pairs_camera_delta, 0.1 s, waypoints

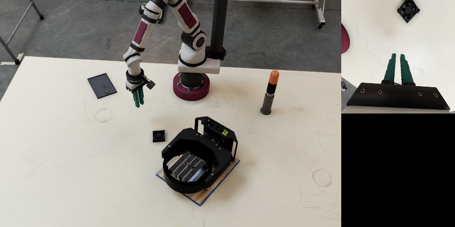R -129 -43 1634, 5 66 75, -70 55 -45, 12. Camera 1267, 0 -68 -73

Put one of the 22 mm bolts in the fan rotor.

position x=-38 y=-20 z=+34 rotation rx=+0.0 ry=-6.1 rz=-5.9
